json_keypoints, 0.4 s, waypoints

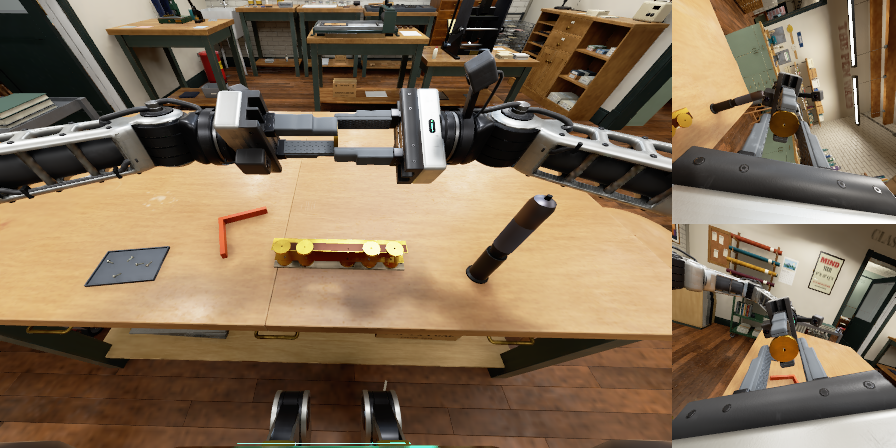R 400 -10 330, 0 100 0, 87 0 50, 38. L 399 9 329, -1 -100 0, -50 0 87, 38. Base. Head 0 48. Camera 119 0 473, 67 0 -74, 0 -100 0
{"right": {"points": [399.3, -129.9, 329.9, 374.6, -9.8, 315.4, 424.7, -10.0, 344.2]}, "left": {"points": [399.9, 129.3, 329.3, 384.5, 9.4, 354.3, 413.5, 9.2, 304.0]}, "base": [0.0, 0.0, 0.000], "head": [-0.002, 0.838]}

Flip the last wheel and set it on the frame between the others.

{"right": {"points": [399.3, -131.0, 329.6, 366.8, -11.0, 310.2, 432.5, -11.0, 347.8]}, "left": {"points": [399.2, 129.1, 330.1, 393.8, 9.1, 338.4, 404.3, 9.2, 320.2]}, "head": [0.000, 0.838]}
